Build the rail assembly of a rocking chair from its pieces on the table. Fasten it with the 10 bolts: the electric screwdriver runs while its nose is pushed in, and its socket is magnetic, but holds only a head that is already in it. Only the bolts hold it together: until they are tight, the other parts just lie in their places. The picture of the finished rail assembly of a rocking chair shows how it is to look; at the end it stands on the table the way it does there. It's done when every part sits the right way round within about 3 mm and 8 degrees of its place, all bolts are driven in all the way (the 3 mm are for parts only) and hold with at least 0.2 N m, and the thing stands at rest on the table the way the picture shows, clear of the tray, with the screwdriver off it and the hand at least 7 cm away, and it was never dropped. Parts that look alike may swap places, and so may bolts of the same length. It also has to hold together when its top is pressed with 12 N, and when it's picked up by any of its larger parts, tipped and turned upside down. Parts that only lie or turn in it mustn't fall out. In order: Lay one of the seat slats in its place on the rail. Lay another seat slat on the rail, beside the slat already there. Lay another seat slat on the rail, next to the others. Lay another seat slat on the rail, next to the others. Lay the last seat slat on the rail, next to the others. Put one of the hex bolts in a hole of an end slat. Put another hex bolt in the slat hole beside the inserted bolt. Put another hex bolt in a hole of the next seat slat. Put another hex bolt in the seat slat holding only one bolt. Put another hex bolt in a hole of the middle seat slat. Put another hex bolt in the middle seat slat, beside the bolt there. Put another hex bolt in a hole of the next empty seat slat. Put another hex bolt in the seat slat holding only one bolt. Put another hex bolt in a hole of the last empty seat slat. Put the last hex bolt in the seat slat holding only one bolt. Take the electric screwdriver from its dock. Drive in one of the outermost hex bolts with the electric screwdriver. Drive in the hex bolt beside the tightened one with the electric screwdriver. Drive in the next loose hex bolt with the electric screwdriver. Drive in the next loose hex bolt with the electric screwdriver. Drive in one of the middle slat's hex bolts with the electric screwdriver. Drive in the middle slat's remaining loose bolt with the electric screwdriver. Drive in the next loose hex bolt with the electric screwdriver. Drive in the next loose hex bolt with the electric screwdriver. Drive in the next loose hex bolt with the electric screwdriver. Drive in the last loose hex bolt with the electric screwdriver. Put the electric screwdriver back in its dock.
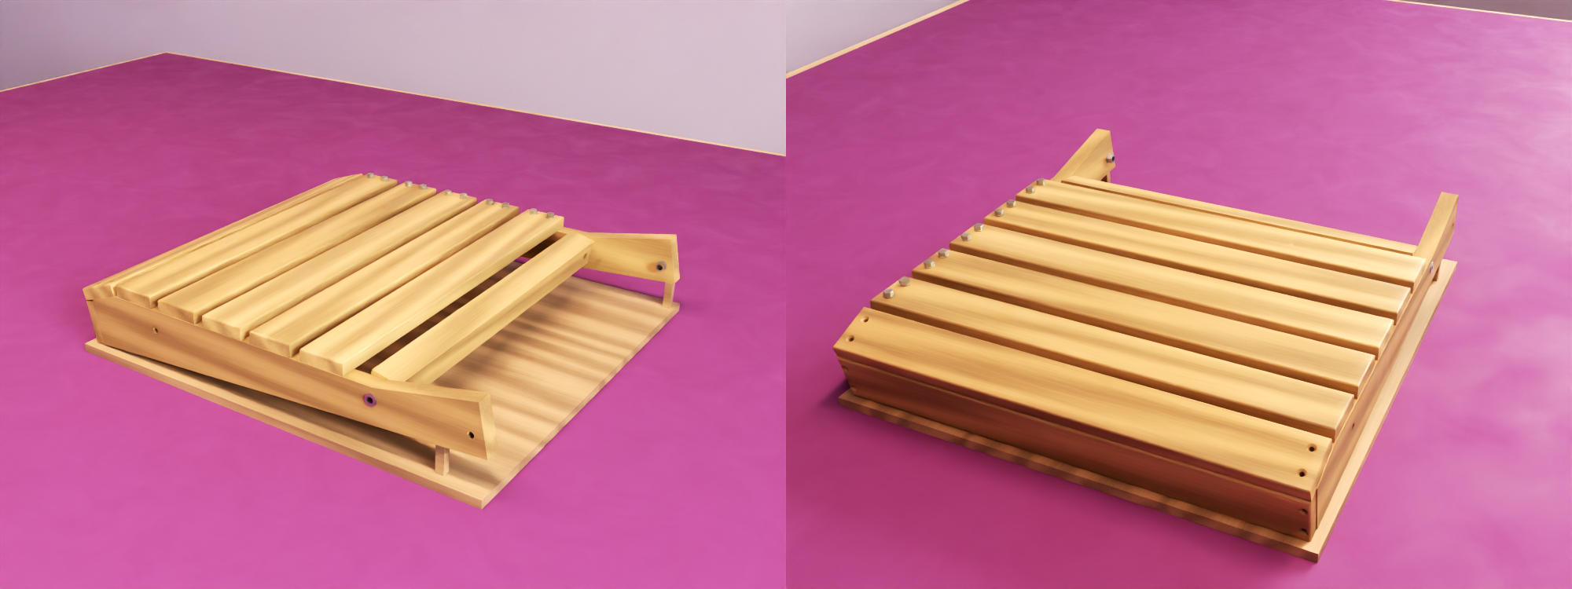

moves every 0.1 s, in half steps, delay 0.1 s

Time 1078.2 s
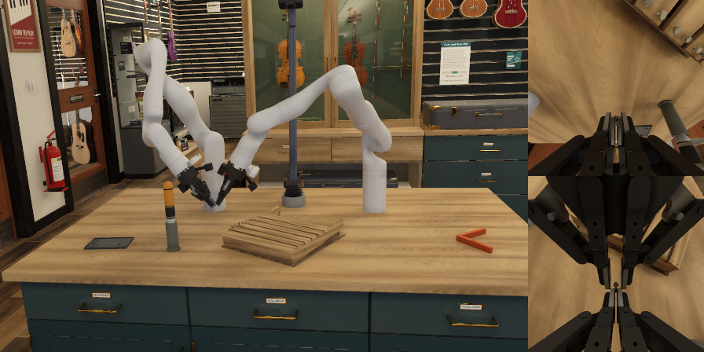C514 R446630672561579492486501401002e394495715 L453626673450586507486500401014e562525646

L501500497500500500500
hold
L500500500
L500500500500500500497
hold
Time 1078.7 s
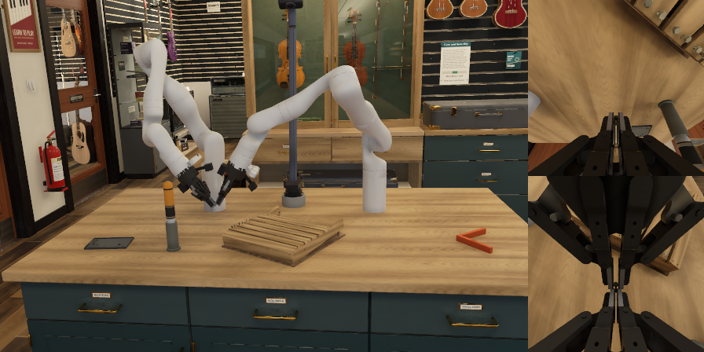C514 R446630672561579492486501401002e394495715 L453626673450586507486500401006e562526645

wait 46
R500500500500500500514
R500500500500500500508
hold
hold
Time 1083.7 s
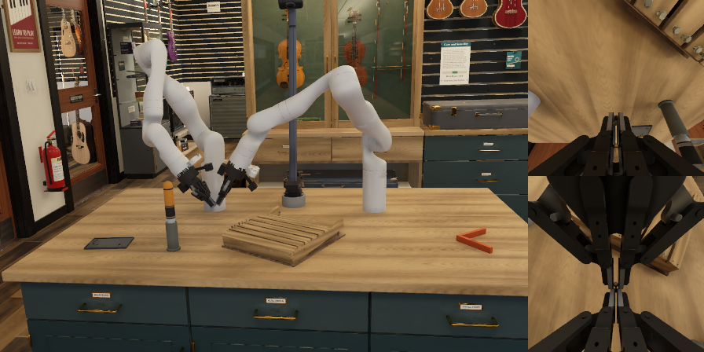C514 R446630672561579492486501401011e394495715 L453626673450586507486500401006e562526645

hold
hold
R497498499
R492490501
R482480504500502500496 L500498500
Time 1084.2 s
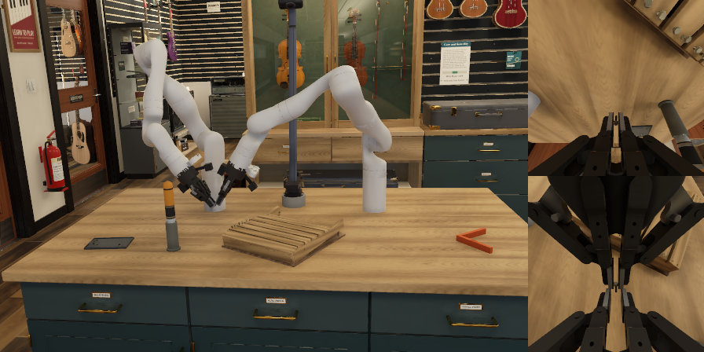C514 R446630672561579492486501401014e394495715 L453626673450586507486500401006e562526645

R467462510505508502500 L504490500
R456448515511514506500 L511478500500498500500
R454444519517522510500 L521470497504490494500
R457450521522528510500 L529468496508482488500
